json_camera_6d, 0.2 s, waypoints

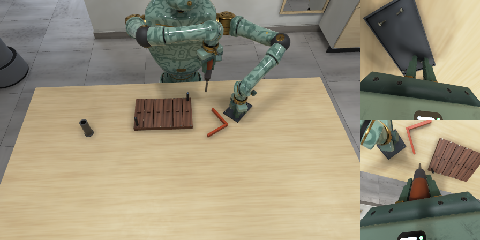R 133 -241 1261, 1 58 81, -85 43 -29, 34. L 303 -30 1452, 1 58 82, 25 79 -56, 16. Base. Camera 1190, -1 -58 -82
{"right": {"position": [0.133, -0.241, 1.261], "rotation": [0.521, 0.691, -0.501, -0.853, 0.431, -0.294], "gripper": 0.034}, "left": {"position": [0.303, -0.030, 1.452], "rotation": [0.969, -0.210, 0.132, 0.248, 0.789, -0.561], "gripper": 0.016}, "base": [0.000, 0.000, 0.000]}

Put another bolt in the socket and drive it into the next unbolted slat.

{"right": {"position": [0.133, -0.242, 1.261], "rotation": [0.521, 0.691, -0.501, -0.853, 0.431, -0.293], "gripper": 0.000}, "left": {"position": [0.303, -0.030, 1.452], "rotation": [0.969, -0.210, 0.133, 0.248, 0.789, -0.562], "gripper": 0.023}, "base": [0.000, 0.000, 0.000]}
